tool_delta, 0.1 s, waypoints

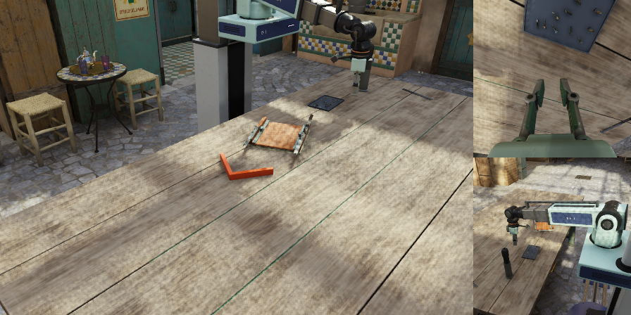R 464 530 1458, 1 100 -1, 32 0 95, 29. Base. Camera 610, 0 50 87, 100 0 0

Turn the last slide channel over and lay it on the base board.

R501500500500499501500 B500515500
